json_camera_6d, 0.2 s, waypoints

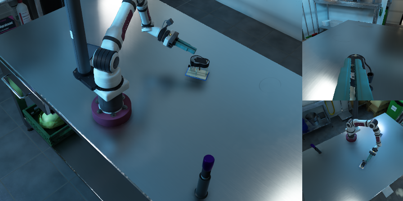R 196 -234 1576, 87 48 -11, -44 67 -60, 6. Camera 1102, 1 -69 -73
{"arm": {"position": [0.196, -0.234, 1.576], "rotation": [0.214, -0.569, -0.794, -0.443, 0.668, -0.598], "gripper": 0.006}}

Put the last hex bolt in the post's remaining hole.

{"arm": {"position": [0.200, -0.225, 1.584], "rotation": [0.216, -0.591, -0.778, -0.432, 0.656, -0.619], "gripper": 0.000}}
